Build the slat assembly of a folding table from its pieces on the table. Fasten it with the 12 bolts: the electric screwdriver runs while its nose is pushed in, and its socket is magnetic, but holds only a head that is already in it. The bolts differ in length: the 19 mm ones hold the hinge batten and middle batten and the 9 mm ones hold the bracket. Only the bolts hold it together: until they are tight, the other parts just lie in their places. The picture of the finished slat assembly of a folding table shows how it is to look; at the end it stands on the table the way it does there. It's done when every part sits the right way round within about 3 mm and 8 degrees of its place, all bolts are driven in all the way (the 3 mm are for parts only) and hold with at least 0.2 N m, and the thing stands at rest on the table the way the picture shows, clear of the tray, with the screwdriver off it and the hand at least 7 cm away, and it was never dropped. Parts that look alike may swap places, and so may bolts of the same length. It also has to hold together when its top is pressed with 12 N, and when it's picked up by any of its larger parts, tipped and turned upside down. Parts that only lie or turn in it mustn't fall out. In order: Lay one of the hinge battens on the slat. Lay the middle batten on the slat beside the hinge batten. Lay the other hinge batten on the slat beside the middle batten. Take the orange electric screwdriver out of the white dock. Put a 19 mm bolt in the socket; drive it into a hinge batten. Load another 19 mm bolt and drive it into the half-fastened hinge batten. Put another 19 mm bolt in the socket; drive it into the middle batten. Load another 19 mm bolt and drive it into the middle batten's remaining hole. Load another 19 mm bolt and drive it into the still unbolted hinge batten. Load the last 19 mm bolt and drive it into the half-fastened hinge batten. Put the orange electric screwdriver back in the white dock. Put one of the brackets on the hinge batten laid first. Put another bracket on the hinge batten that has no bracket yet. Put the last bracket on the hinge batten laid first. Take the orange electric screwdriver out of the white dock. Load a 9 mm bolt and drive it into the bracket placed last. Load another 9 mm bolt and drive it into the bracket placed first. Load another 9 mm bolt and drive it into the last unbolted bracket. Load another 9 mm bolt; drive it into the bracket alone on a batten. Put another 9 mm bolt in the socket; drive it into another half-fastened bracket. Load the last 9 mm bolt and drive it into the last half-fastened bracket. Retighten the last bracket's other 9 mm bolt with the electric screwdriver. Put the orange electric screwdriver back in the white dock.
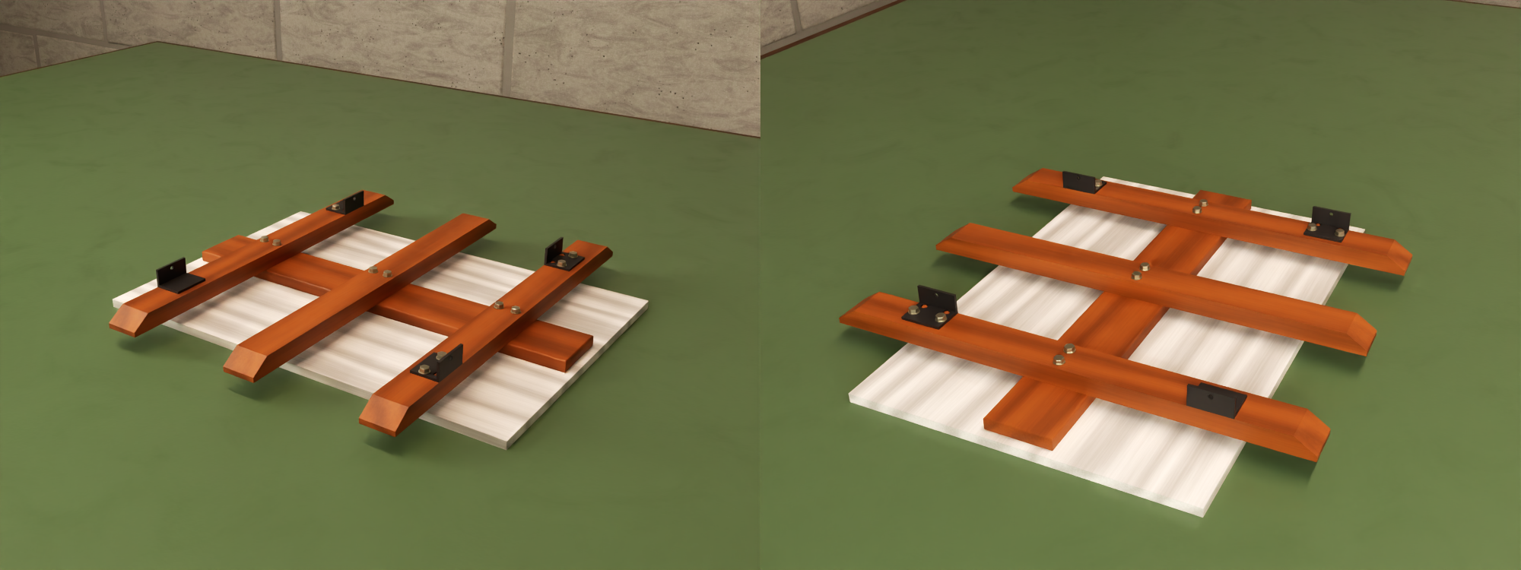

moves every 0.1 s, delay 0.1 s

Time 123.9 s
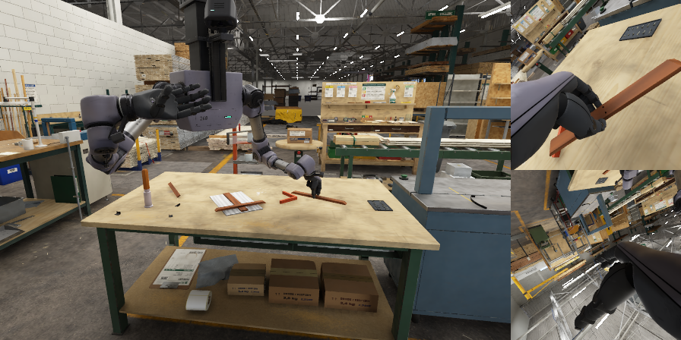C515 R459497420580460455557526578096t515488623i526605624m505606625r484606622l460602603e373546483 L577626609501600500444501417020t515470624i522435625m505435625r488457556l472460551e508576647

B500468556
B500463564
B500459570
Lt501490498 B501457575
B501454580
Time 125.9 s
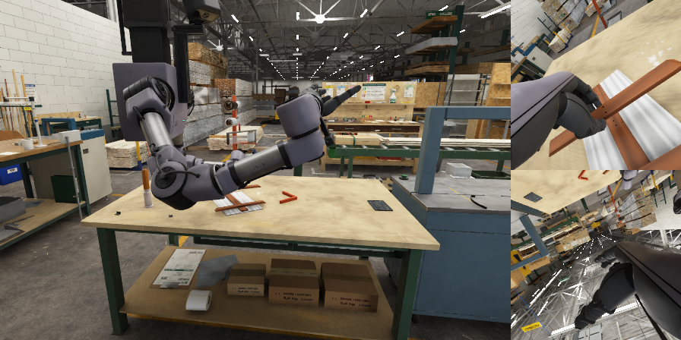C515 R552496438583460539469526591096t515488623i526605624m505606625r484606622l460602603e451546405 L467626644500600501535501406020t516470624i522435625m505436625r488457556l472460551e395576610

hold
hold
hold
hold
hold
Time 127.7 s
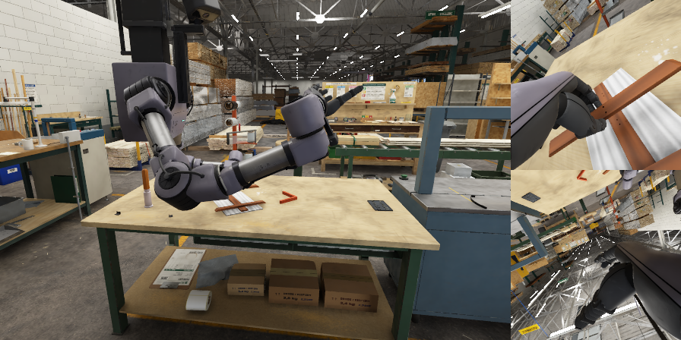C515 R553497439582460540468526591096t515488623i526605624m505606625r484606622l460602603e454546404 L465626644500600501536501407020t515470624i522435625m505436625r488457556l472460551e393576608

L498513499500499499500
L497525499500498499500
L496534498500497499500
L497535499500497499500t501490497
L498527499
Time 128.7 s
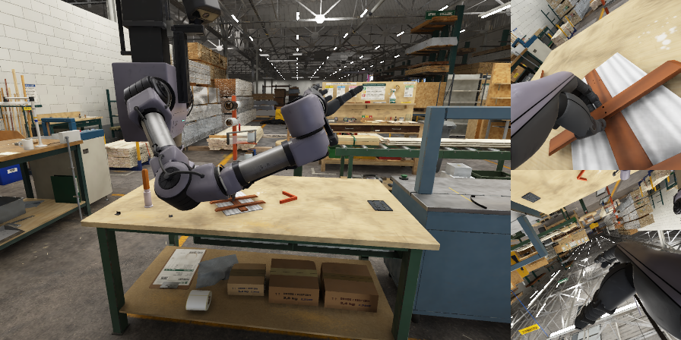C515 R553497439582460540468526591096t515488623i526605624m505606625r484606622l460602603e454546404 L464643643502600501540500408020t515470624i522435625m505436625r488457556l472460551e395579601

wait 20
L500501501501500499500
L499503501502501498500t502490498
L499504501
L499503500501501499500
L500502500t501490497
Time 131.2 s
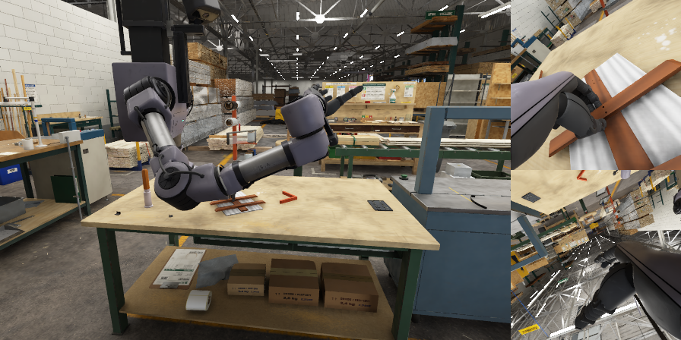C515 R553497439582460540468526591096t515488623i526605624m505606625r484606622l460602603e454546404 L464644644503600502539501408020t516470624i522435625m505436625r488457556l472460551e394579601

L500502500
hold
hold
L500501500
hold
hold
hold
hold
Lt501490498
hold
hold
hold
Li500506498
Lm500504499
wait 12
Lt500490497i500505499
hold
hold
hold
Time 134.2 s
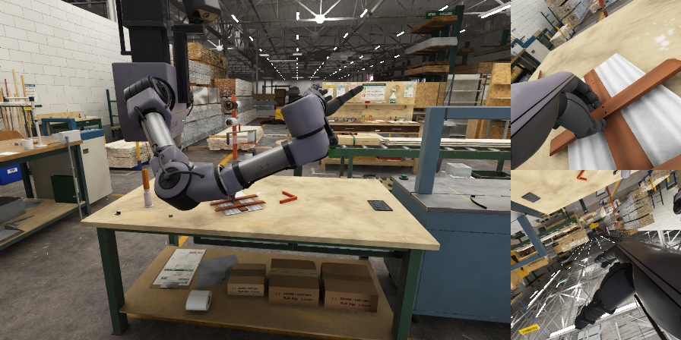C515 R553497439582460540468526591096t515488623i526605624m505606625r484606622l460602603e454546404 L464645644504600503539501408019t515470624i522435625m505436625r488457556l472460551e394579600

hold
Lt501490497
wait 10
Lt502490498
hold
hold
hold
Lt501494499i500503499m500503499
Lt500499500i500501500m500501500
Lt500501500i500499500m500499500
hold
Lt500501500i500499500m500499500
L500501500i500499500m500499500
Lt500505500i500496500m500495500
Lt500510500i501493500m500493500r500502504l500501503
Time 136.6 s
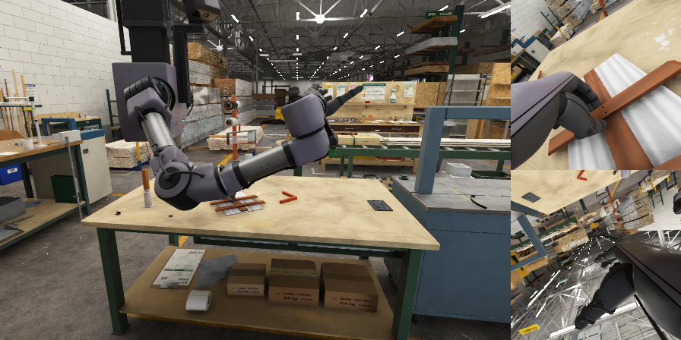C515 R553497439582460540468526591096t515488623i526605624m505606625r484606622l460602603e454546404 L464645644504600503539501408023t515472624i522433625m505434625r488457556l472460551e394579600

Lt500511500r500503506l500501504
Lt500510500r500502508l500501504
Lt500507500l500501504
Lr500500504l500501504
L500499500
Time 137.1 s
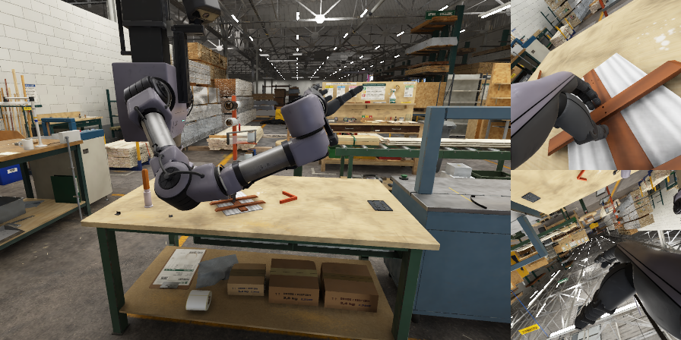C515 R553497439582460540468526591096t515488623i526605624m505606625r484606622l460602603e454546404 L464645644504600503539501408040t515482624i523427625m505427625r489460563l473461556e394579600

L500494499t500497500i500501500m500501500l500501502
L500487499t500489499i500504500m500504499r500500499l500500499
L498480499t501481497i499507499m500508498r500500497l500500497
L496477499t500499500i500499500m500498500r500500501l500500501
L494475499
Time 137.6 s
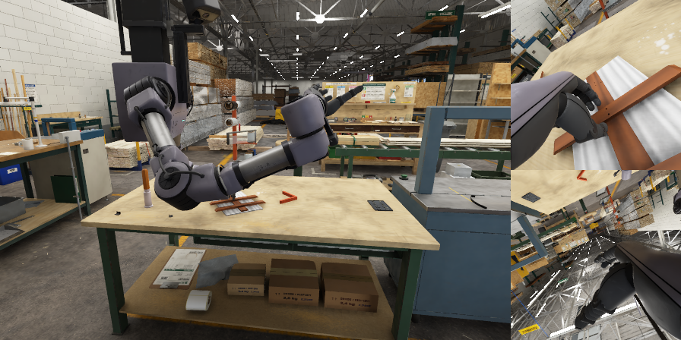C515 R553496439582460540468526591096t515488623i526605624m505606625r484606622l460602603e454546404 L464640643504600503539501408028t515474623i523430625m505431624r489460564l473462557e393578602

L495480499t499509502
L498489500
hold
hold
hold
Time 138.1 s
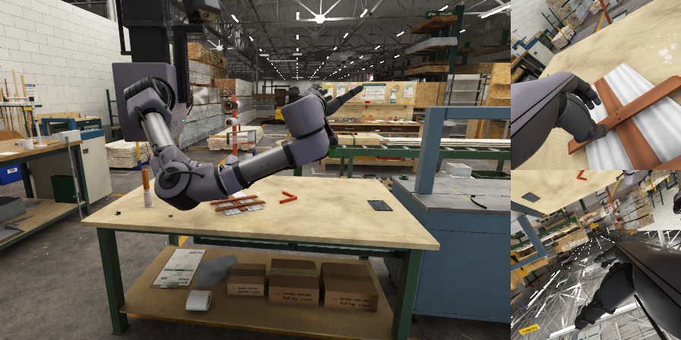C515 R553496439582460540468526591096t515488623i526605624m505606625r484606622l460602603e454546404 L462632643504600503539501408038t515480624i523427625m505427625r489460566l473462560e389576605

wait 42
L496500506500496500500
L491499517500490501500
L485498531499483501500
L481497542499478500500
L478497547499475501500
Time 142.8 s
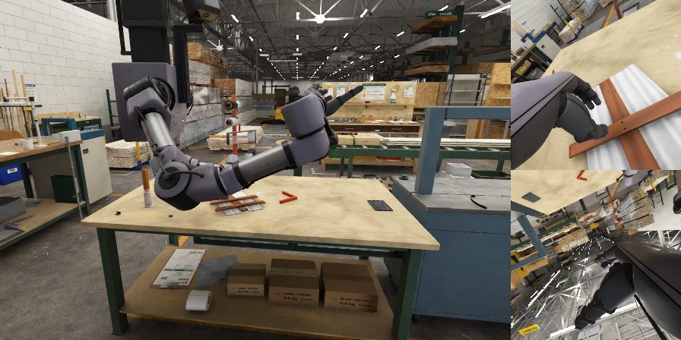C515 R553496439582460540468526591096t515488623i526605624m505606625r484606622l460602603e454546404 L458632649503600503551501414038t515480624i523427625m505427625r489460566l473462560e390573613

L477497549498473501500
L478498548498473501500
L478498547499474501500
L477499546499474501500
L476498546498473501500
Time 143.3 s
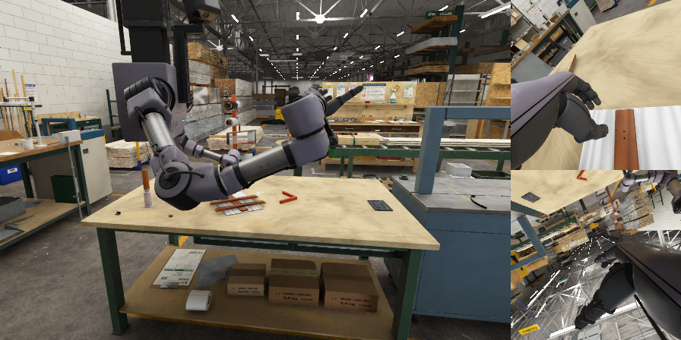C515 R553497439582460540468526591096t515488623i526605624m505606625r484606622l460602603e454546404 L447631673501600502583500445038t515480624i523427625m505427625r489460566l473462560e393556637

L478498541498476501500
L481498535499479500500
L486499524500486500500
L493500511500494500500
L498500502
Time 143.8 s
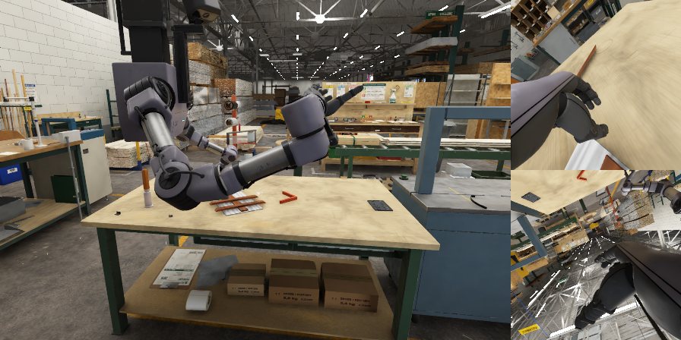C515 R553497439582460540468526591096t515488623i526605624m505606625r484606622l460602603e454546404 L436630692501600500598499481038t515480624i523427625m505426625r489460566l473462560e399546647

hold
hold
hold
B501500503
B505501513
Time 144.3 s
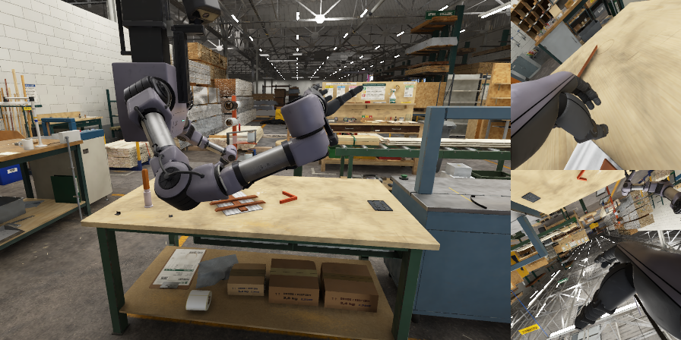C515 R553497439582460540468526591096t515488623i526605624m505606625r484606622l460602603e454546404 L436630693501600500598499482038t515480624i523427625m505427625r489460566l473462560e399545648

B510501526
B516502540
B520503552
B524504562
B527504569
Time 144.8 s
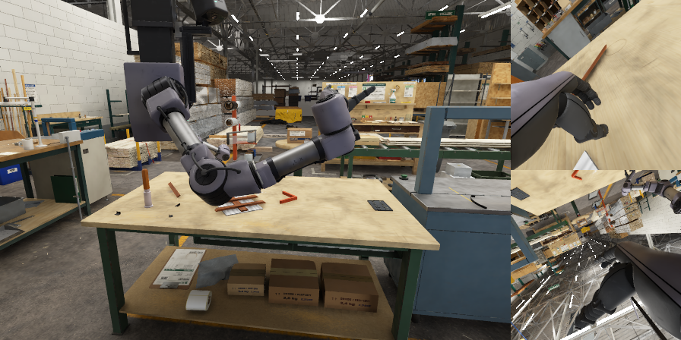C515 R572496464575460552455526585096t515488623i526605624m505606625r484606622l460602603e479546414 L418630697501600500600499496038t515480624i523427625m505427625r489460566l473462560e389545647

B529505576
B530505579
B531505581
B531505581
B530505578
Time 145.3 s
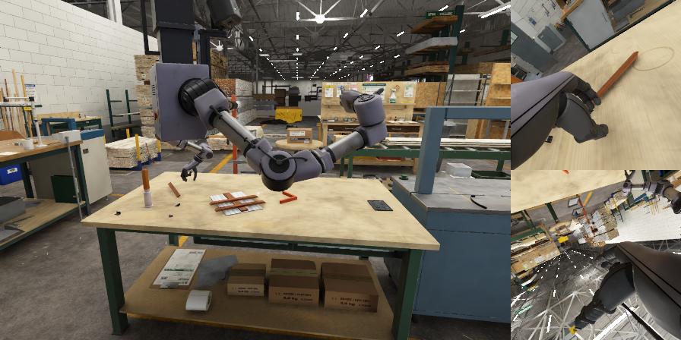C515 R594497511560460569435526571096t515488623i526605624m505606625r484606622l460602603e512546436 L387630698501600500598499522038t515480624i523427625m505426625r489460566l473462560e373545643

B527505570
B525504564
B521503555
B516502542
B511501529
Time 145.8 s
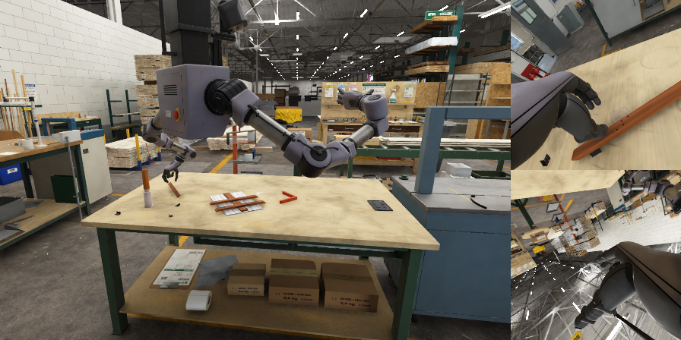C515 R604496558542460581420526554096t515488623i526605624m505606625r484606622l460602603e543546469 L360630693501600501590499543038t515480624i523427625m505426625r489460566l473462560e358545635

B506501516
hold
hold
hold
hold
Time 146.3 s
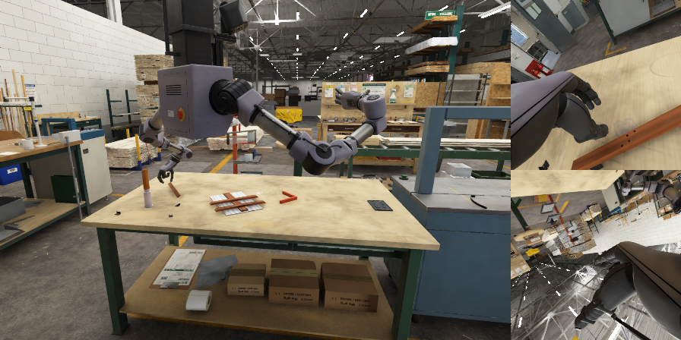C515 R604497566539460583418526551096t515488623i526605624m505606625r484606622l460602603e549546477 L355630691501600500588499547038t515480624i523427625m505426625r489460566l473462560e354545633

hold
hold
hold
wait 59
L501501501
L507506504
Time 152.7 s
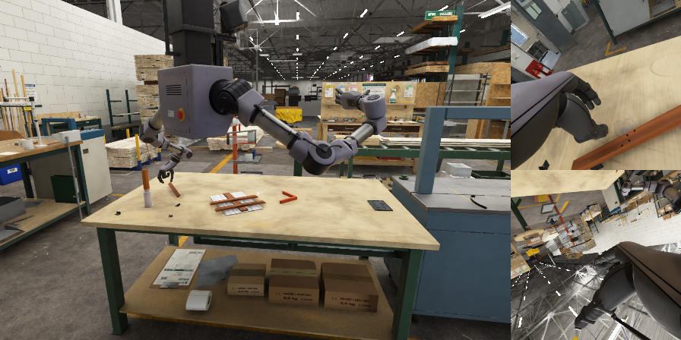C515 R605497566539460583418526551096t515488623i526605624m505606625r484606622l460602603e549546477 L355630691500600500588499547038t515480624i523427625m505426625r489460566l473462560e354545633

L515513508500501500500
L524522511500502500500
L527528512
L520530508
L508529503501501501500
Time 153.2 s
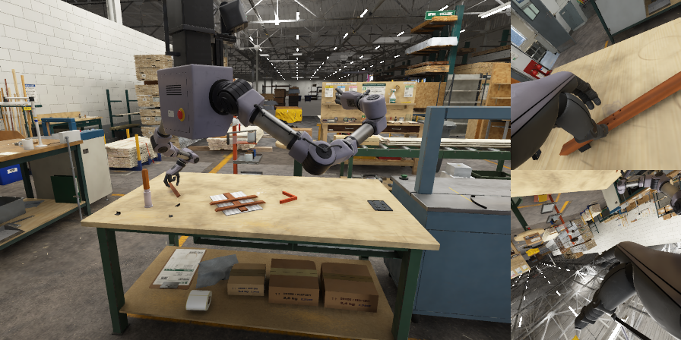C515 R605496566539460583418526551096t515488623i526605624m505606625r484606622l460602603e549546477 L364640696501600500589499545038t515480624i523427625m505426625r489460566l473462560e369559633

L500522500
L499514500
L498506500
L496502499
L494500499
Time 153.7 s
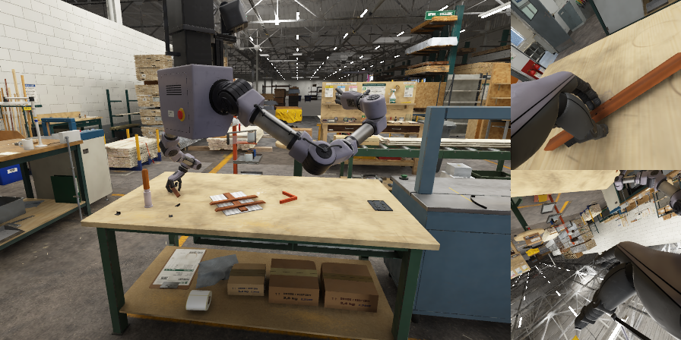C515 R605496566539460583418526551096t515488623i526605624m505606625r484606622l460602603e549546477 L365648696500600500589500545038t515480624i523427625m505426625r489460566l473462560e381564633

L494499499
L495498498
L496497497
L496496497
L495495498
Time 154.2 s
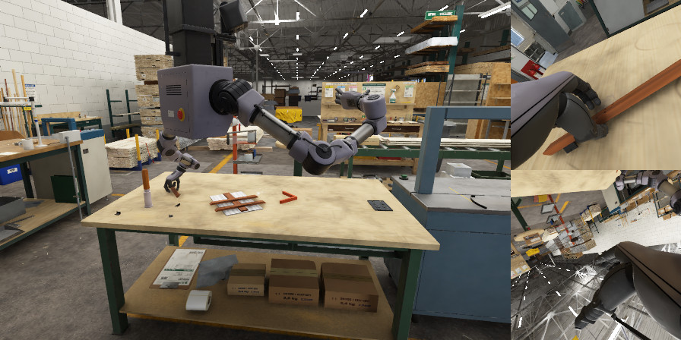C515 R605497566539460583418526551096t515488623i526605624m505606625r484606622l460602603e549546477 L362647695500600501589500545038t515480625i523427625m505426625r489460566l473462560e378564632

L495495498
L496495498
L496497498
L495498498
L494499498
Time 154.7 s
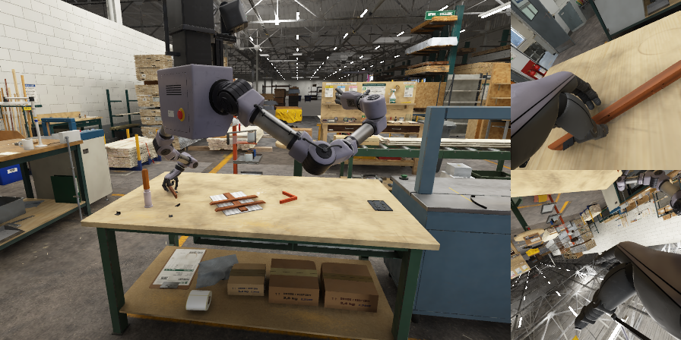C515 R605497566539460583418526551096t515488623i526605624m505606625r484606622l460602603e549546477 L360645694500600501589500545038t515480625i523427625m505426625r489460566l473462560e373562631

L493498498
L493497497
L493497496
L493497496
L493497497
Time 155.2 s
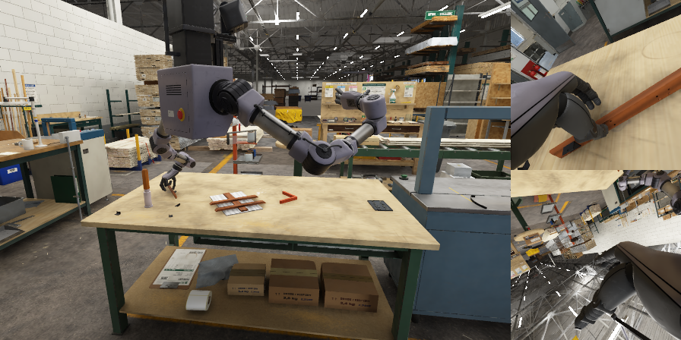C515 R605497566539460583418526551096t515488623i526605624m505606625r484606622l460602603e549546477 L356644692500600501590500545038t515480625i523427625m505426625r489460566l473462560e368560630

L492497497
L493498497
L497497499
L502495501
L506494503
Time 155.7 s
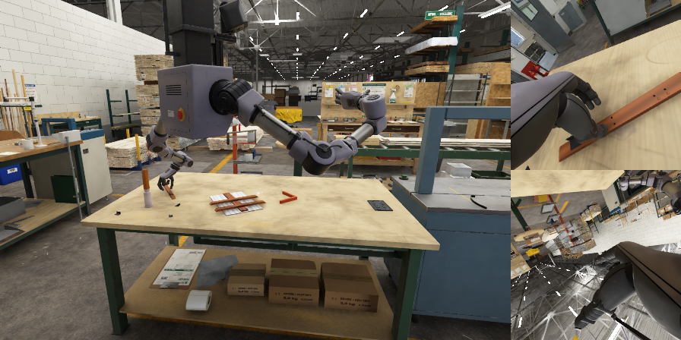C515 R605497566539460583418526551096t515488623i526605624m505606625r484606622l460602603e549546477 L354642691500600501589500545038t515480625i523427625m505426625r489460566l473462560e364558630

L508495503
L506498502
hold
L500500500
hold
hold
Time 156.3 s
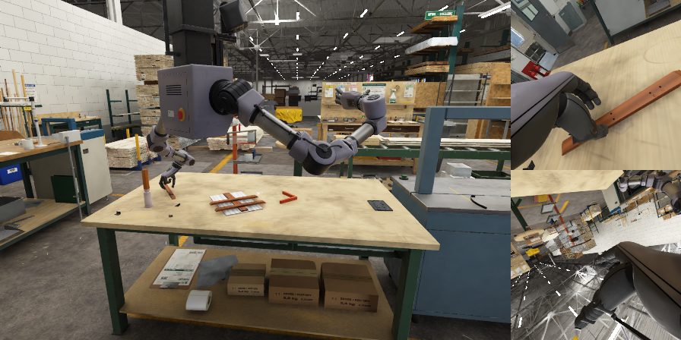C515 R605497566539460583418526551096t515488623i526605624m505606625r484606622l460602603e549546477 L356641692500600501589500545038t515480625i523427625m505426625r489460566l473462560e365557630

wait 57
L500502500
L503508501
L505514502
L506514502
L502510501
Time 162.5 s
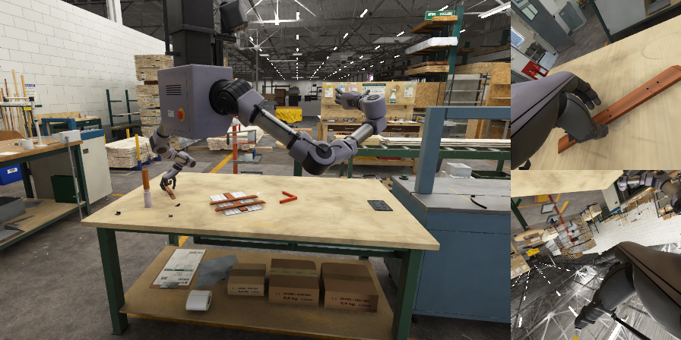C515 R605496566539460583418526551096t515488623i526605624m505606625r484606622l460602603e549546477 L357645693500600500589500545038t515480625i523427625m505426625r489460566l473462560e368560631

L500508500
L500507500
hold
L500502500
hold
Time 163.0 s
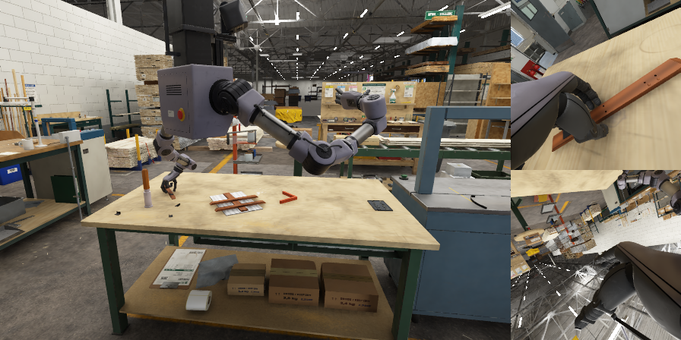C515 R605496566539460583418526551096t515488623i526605624m505606625r484606622l460602603e549546477 L358648693500600501589500545038t515480625i523427625m505426625r489460566l473462560e373562631

L500500500499500500500
hold
L500500500
hold
hold
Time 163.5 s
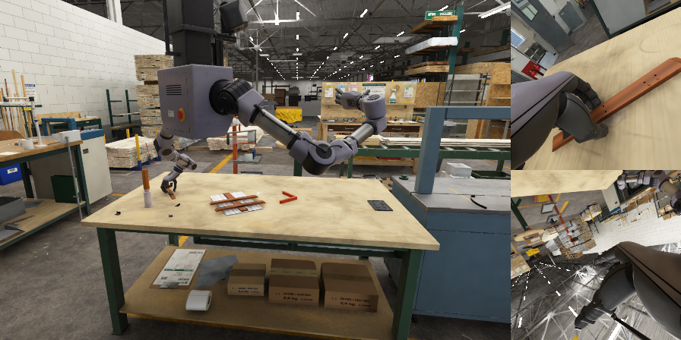C515 R605497566539460583418526551096t515488623i526605624m505606625r484606622l460602603e549546477 L358648693500600500590500545038t515480625i523427625m505426625r489460566l473462560e374563631

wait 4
Lt500497500i500501500m500502500
Lt500494500i500504500m500504500
Lt500494500m500504500
Lt500495500i500504500m500504500
Lt500495500i500504500m500504500
Lt500496500i500504500m500504500
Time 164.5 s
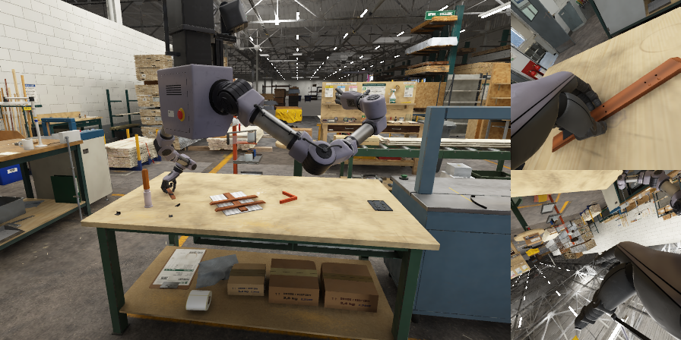C515 R605497566539460583418526551096t515488623i526605624m505606625r484606622l460602603e549546477 L358648693500600500589500545028t515474625i522431625m505431625r489460566l473462560e374563631

Lt500496500i500504500m500505500
Lt500498500i500499500m500505500
Lt500496499i500501500m500501500
Lt501491497i500503499m500502498r500500498l500500498
Lt501487496i500506498m500504497r500500497
L500500500t501489497m500505498l500500497
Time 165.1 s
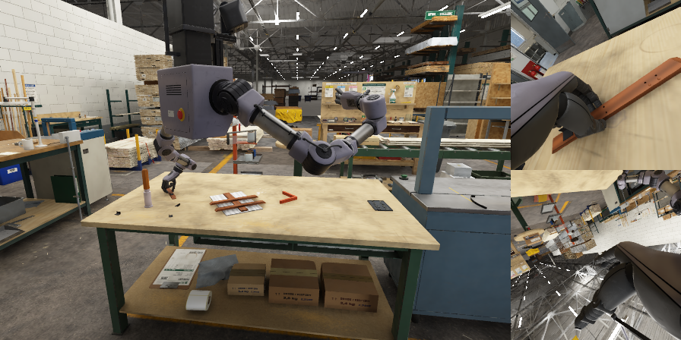C515 R605497566539460583418526551096t515488623i526605624m505606625r484606622l460602603e549546477 L358648693500600500589500545021t515470624i522434625m505434626r489460566l473462559e374563631

Lm500506498r500500497
Lr500500497l500500498
Lt501489497l500500498
Lr500500497l500500498
Ll500500498
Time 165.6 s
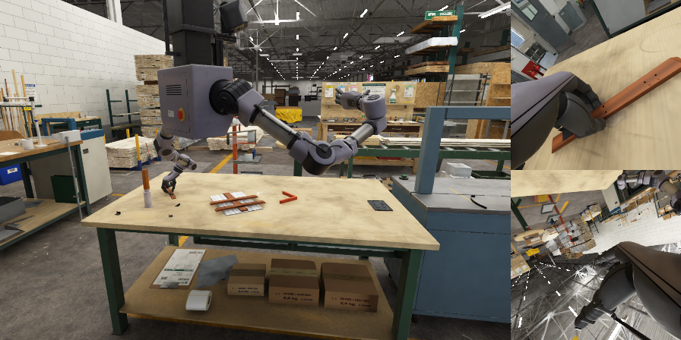C515 R605497566539460583418526551096t515488623i526605624m505606625r484606622l460602603e549546477 L358648693500600500589500545020t515469624i522434625m505434625r489460561l473462556e374563631

Lr500499497l500499498
Ll500499498
Lr500499498l500499498
Lr500499499l500499498
Lr500499499
Lm500506498r500499499l500499499
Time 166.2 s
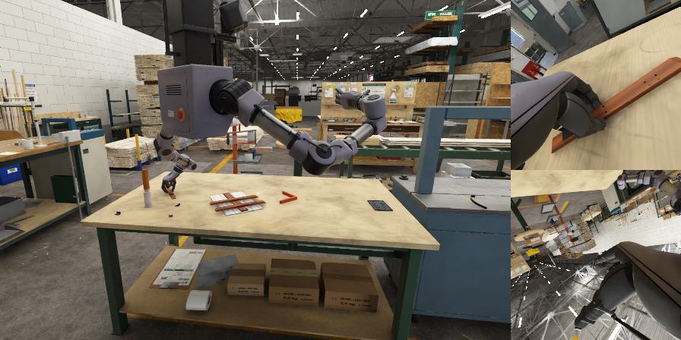C515 R605497566539460583418526551096t515488623i526605624m505606625r484606622l460602603e549546477 L358648693500600500589500545020t515469624i522434625m505434625r488458557l472461551e374563631

Lr500499499
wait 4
Li500505499
hold
hold
hold
L500498500
L499487501
L500474501500501500500
L508466499501505500500
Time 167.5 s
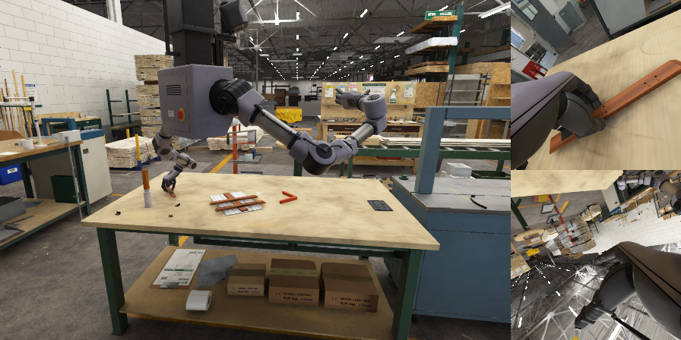C515 R605496566539460583418526551096t515488623i526605624m505606625r484606622l460602603e549546477 L358645693500600500590500545020t515469624i522434625m505434625r488457556l472460551e372562631

L521467494500511500500
L536478489499518500500
L547491486499523500500
L552500485500525500500
L552501485500525499500
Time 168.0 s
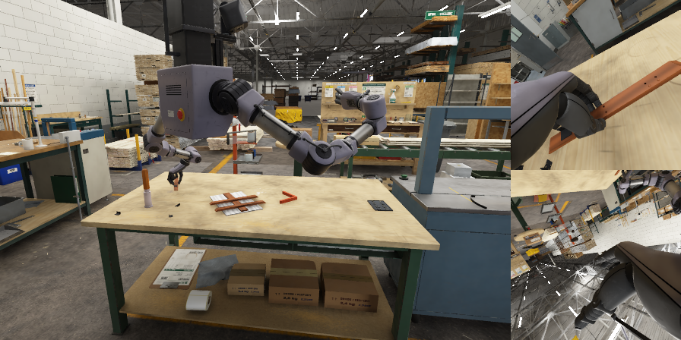C515 R605497566539460583418526551096t515488623i526605624m505606625r484606622l460602603e549546477 L373634689499600500598501519020t515469624i522434625m505434625r488457556l472460551e361557626

L552499485500526499500
L553497485500526500500t502489497
L555498484500526500500
L556499484501526500500
L554499486501525500500t501489497
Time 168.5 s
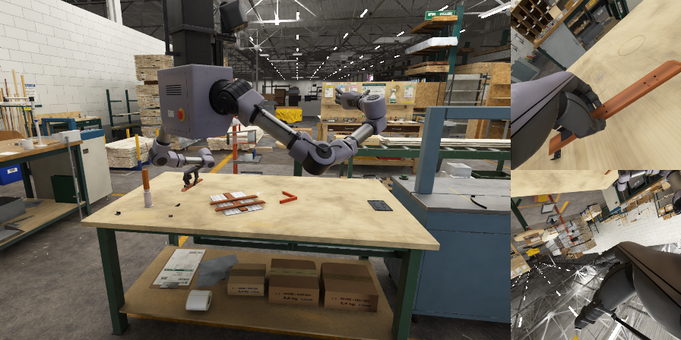C515 R605496566539460583418526551096t515488623i526605624m505606625r484606622l460602603e549546477 L400633681500600500596500473020t516469624i522434625m505435625r488457556l472460551e373572612

L553499486500526500500
L554498486500526500500
L554498485501526499500
L554498483501525499500
L553498482500526499500t500489497
